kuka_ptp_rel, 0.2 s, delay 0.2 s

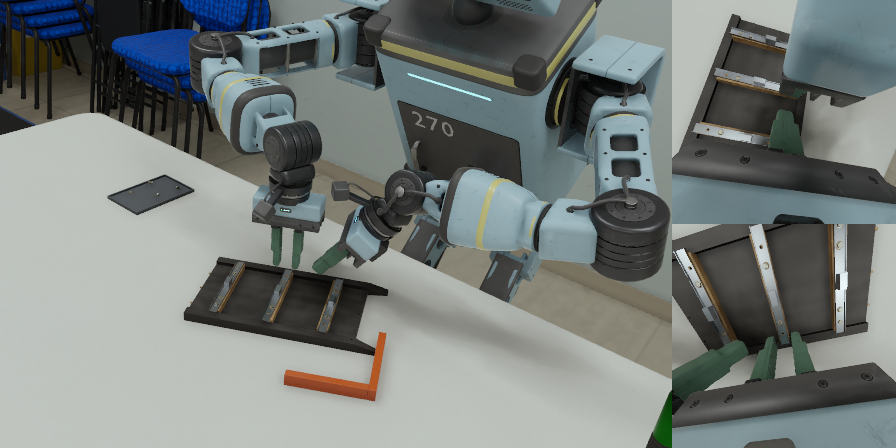R joints 117 25 -95 99 -95 84 -133, 495 -78 816, 0 0 -100, 47 -88 0, 22. L joints 109 31 -96 118 54 -49 35, 472 -20 820, 30 -56 -77, -88 -48 1, 0. Torso joints 352. Base. Camera 1244 571 1461, -70 -51 -50, -63 77 8

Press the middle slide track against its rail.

L: PTP_REL {A1 -0.04, A2 -0.07, A3 0.00, A4 -0.13, A5 0.01, A6 0.03, A7 -0.06}
L: GRIP(0.4)
